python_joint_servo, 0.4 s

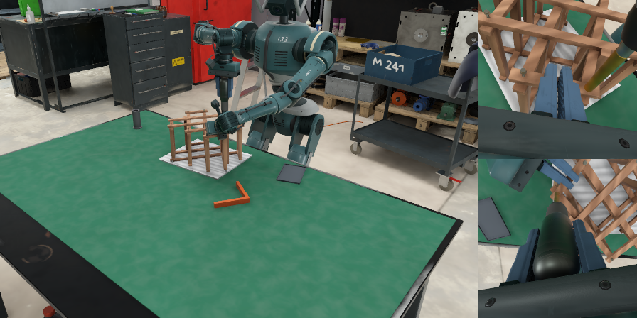R joints 103 -5 -90 57 102 -97 43, 503 70 336, 0 0 -100, 33 -94 0, 34. L joints 68 7 -51 26 105 -104 74, 538 53 186, -47 -72 -52, -84 55 -1, 4. Torso joints 421. Base. Camera 1646 1099 821, -69 -58 -44, -64 76 1
right.servo_j([1.803, -0.081, -1.574, 0.989, 1.786, -1.685, 0.745])
right.gripper.move(0.034)
left.servo_j([1.192, 0.130, -0.893, 0.452, 1.833, -1.820, 1.293])
left.gripper.move(0.004)
torso.move(0.421)
base.move(0.000, 0.000, 0.000)

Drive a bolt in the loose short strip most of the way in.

right.servo_j([1.823, -0.089, -1.558, 0.970, 1.792, -1.709, 0.739])
right.gripper.move(0.000)
left.servo_j([1.189, 0.128, -0.899, 0.449, 1.825, -1.815, 1.290])
left.gripper.move(0.007)
